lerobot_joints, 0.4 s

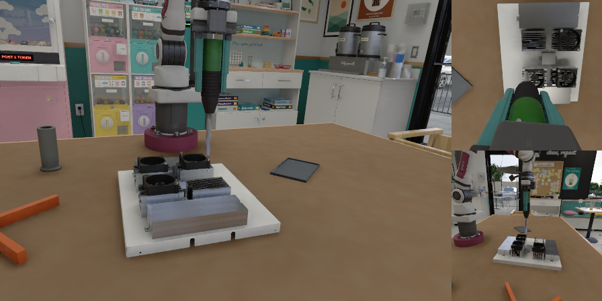R joints 4 16 100 -21 76 -14, 373 -29 232, 0 0 -100, -20 -98 0, 37. Camera 949 -277 298, -85 43 -30, 43 90 5
{"j1.pos": 4.4, "j2.pos": 15.6, "j3.pos": 100.4, "j4.pos": -21.4, "j5.pos": 75.7, "j6.pos": -13.9, "grip.pos": 46}

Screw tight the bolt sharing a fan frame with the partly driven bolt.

{"j1.pos": 4.2, "j2.pos": 15.7, "j3.pos": 100.6, "j4.pos": -21.1, "j5.pos": 75.1, "j6.pos": -13.5, "grip.pos": 34}
